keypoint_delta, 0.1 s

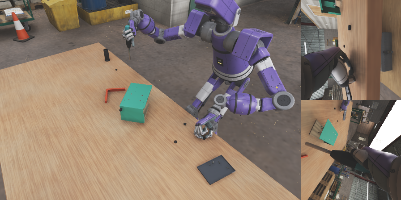R -179 490 1137, -79 34 -52, 55 0 -84, 0, tips 65 96 78, 21 36 85, 5 31 77, -12 23 56. L 284 842 664, 6 64 -77, 99 2 10, 4, tips 18 -33 106, 19 -59 108, 7 -44 67, -10 -41 59. Base. Camera 845, 0 65 76, 100 0 0

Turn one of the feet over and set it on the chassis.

R500499500501501500501501500t499499502i500500491m500502492r500505494 L500496498496502502504503503t501492496i500508496m500500497r500500498 B500500500
